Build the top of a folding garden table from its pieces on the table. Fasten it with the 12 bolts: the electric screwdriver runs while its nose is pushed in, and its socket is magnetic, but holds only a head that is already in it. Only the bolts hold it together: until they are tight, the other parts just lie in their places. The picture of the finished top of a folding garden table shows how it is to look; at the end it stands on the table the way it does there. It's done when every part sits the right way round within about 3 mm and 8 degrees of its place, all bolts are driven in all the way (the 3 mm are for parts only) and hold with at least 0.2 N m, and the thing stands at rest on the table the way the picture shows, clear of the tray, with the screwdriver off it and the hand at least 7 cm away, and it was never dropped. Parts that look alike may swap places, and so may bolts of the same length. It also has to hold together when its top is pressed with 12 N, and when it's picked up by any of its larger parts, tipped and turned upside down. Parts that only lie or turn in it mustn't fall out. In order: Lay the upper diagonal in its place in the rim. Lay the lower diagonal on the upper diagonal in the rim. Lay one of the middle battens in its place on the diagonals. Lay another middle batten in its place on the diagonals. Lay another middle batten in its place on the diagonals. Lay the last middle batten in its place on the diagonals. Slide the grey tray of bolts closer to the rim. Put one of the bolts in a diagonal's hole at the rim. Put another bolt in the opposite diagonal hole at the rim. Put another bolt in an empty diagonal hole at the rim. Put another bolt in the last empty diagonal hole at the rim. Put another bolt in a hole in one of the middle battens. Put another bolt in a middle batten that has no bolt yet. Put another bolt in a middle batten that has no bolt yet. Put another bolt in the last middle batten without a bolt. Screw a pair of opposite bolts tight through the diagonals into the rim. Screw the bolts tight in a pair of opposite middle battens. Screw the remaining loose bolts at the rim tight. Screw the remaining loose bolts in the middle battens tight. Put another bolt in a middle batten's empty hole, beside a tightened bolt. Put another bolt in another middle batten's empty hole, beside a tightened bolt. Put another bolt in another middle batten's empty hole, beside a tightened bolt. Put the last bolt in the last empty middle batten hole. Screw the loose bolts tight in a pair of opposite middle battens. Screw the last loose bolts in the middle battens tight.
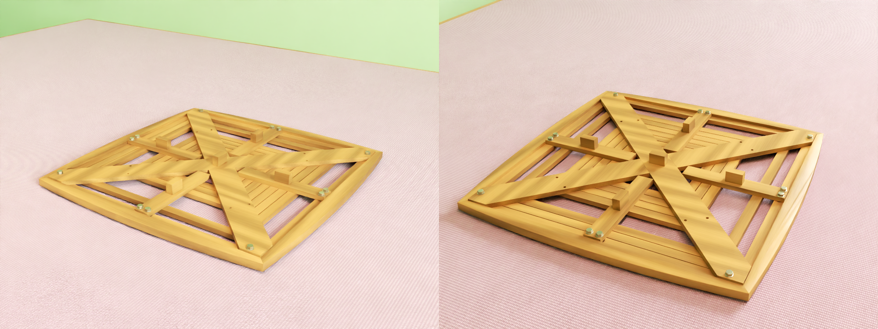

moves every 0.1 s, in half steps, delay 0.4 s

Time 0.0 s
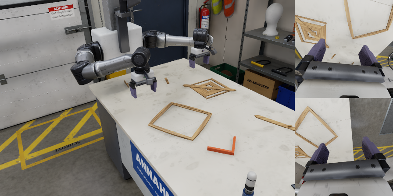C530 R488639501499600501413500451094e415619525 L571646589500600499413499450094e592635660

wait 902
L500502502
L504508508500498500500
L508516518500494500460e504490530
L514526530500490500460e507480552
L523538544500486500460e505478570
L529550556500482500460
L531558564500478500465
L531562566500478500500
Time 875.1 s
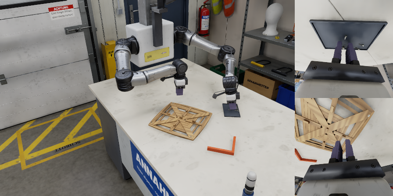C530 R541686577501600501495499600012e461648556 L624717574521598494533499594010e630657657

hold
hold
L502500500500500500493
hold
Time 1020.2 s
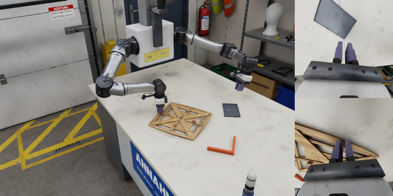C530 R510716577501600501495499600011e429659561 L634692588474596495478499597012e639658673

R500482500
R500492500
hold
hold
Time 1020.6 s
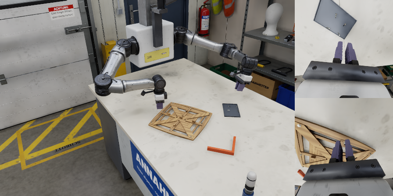C530 R509709577501600501495499600011e429656560 L634692588474596495478499597012e639658673

hold
hold
hold
hold
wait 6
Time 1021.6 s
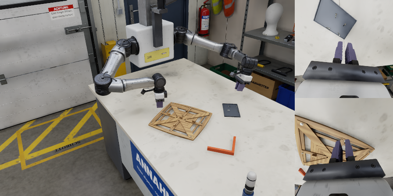C530 R509707577501600501495499600011e429654560 L634692588474596495478499597012e639658673

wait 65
R504500496500500500505 L494500500502496500505
R512500486500496500500 L480504502504492500500
R522500468500490500500 L458508505504484498500
R531502448498486500500 L434512507506474496500
R541502435498482500500 L416514509510466496500
R547502425500480500500e542488489 L408514511510464496497
R549502419500480500500 L406514511510464496500
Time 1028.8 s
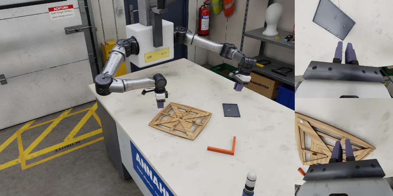C530 R512707573501600501491499600016e431654559 L629693589475597495471497596015e639659673

R551502417500478500500 L406516509510462496500
R549502421500478498503 L406518509508462496500
R549502423498480498500 L404518509508462496500
R549502423498480500500 L404518509508460496500
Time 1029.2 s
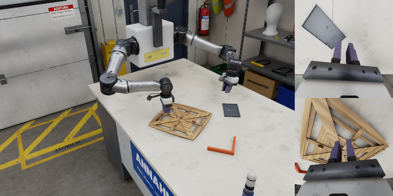C530 R520708559500600501479499598016e437653558 L613696591479598496450493586017e638662674

R551502421498478500500 L402516509508460496500
R551502421498478500494 L402514511508462496500e469524460
R549502423500480500500 L400516511506460494500
R547502425500480498500 L400516511506460494500
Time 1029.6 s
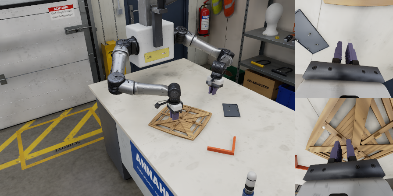C530 R531708542501600501463499593018e449652556 L592700594484599497427490567014e634668670

R547504427498480498500 L400516511506460496500e459510449
R539510439498482500500 L402516509504460496500e459500447
R529518460498488500500 L406514509504460494500e457494443
R516524478498494500500 L406514513504462494500e451498445
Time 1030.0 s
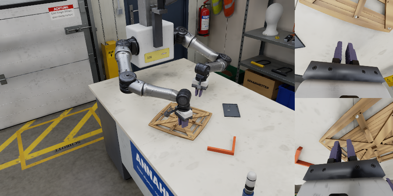C530 R541709525500600502449499586014e465652557 L571703596490599497409492542014e626674661

R504530492 L406516513504462494500e449494445
R500528498 L418520511502466496500
R500520498 L442522507502476496500e458514473
R502510500 L464526505502486498500
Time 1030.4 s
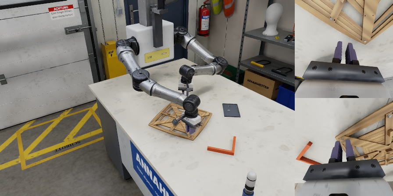C530 R549711513501600502439499580013e483652561 L550707599495600498401495512014e617675650

L484530502500494500500
L496528500
L500520500
L500512500
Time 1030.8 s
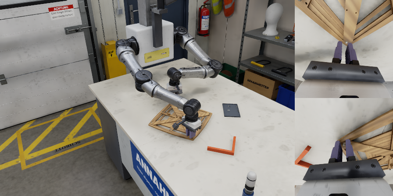C530 R549716512501600501439499579013e487654563 L534711601499600499400499491014e606676640

hold
hold
hold
hold
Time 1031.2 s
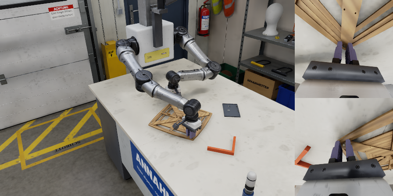C530 R549716513501600501439500579013e487654563 L533717602499600499401499489014e604679641

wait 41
R500502500500494500500 L500500500500490500500
R498504502500474500500 L500502500500466500500
R498506504500464500493 L500502502500440500500e492518508
R498504502500476500500 L500502502500422500500e498504502
L500502500500418500500e498502500
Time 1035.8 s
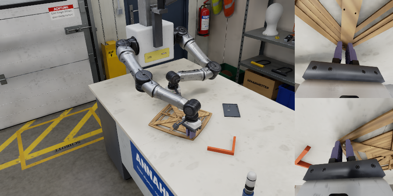C530 R549716513501600501439500579013e487654563 L533717602499600499401499488014e604679641

L502502498500422500500e502496498
R500500500 L500502500500438500492e502494498
R500504500 L500502502500466500500
R500506500500514500497
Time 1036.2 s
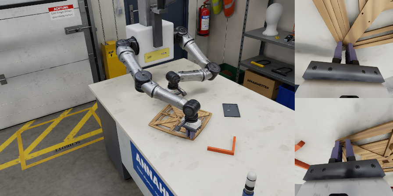C530 R548717513501600501425500566010e486655563 L533717602500600499417499444014e603682642

R498506500500556500500
R498506500500594500500
R498506500500610500508 L500502500
R498506500500612500500 L500504500500514500500
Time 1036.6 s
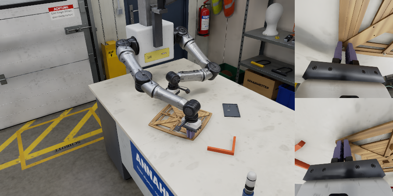C530 R549717513501600501426500567005e486655563 L533718603500600499444499417014e603681642

R498506502500614500500 L498504500500554500500
R498506502500614500500 L500504500500592500500
R498506502500612500500 L500504500500606500500e512458480
R498506502500612500500 L500504500500608498500
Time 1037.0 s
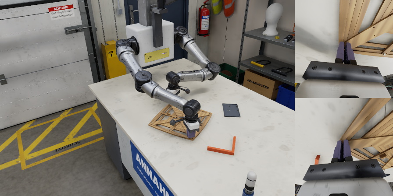C530 R549717512501600501486500599004e486655563 L533718603500600498442499418005e603681642

R498506502500612502500 L500504500500608498500
R498506502502612500500 L500504500500608500500
R498506502502612500500 L500504500500608500500
R498506502500614500500 L500504500498610500500e506462486
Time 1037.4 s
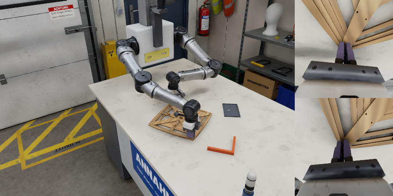C530 R549717512501600499565500576005e486655563 L533718602499600499404499472005e605675639

R500506502500614502500 L500504500498610500500
R500506502500612500500 L500504502500608500500
R500506502500612500500 L500504502500608500500
R500506502500612500500 L502504502500610500500
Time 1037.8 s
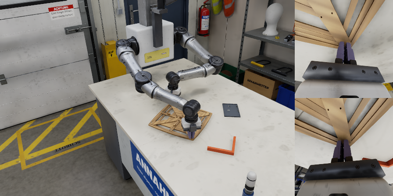C530 R549717511501600499600499502005e486656563 L532718601499600500414499550005e606668636

R500506502500612500500 L502504500500610500500
R500506502500612500500 L502504500500608498500e496466486
R500506502500612500500 L502504500498608498500
R500506502500598500500 L502504500500608500500
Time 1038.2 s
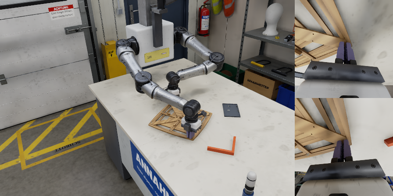C530 R548717511499600499567500426005e486656564 L531718602498600501478499598005e607660633

R500506502500556498500 L502504500500608500500
R500506502500518498514 L502504500498608500500
R500504500500504500509 L500504500498610500500
R500502500 L500504500500608500500
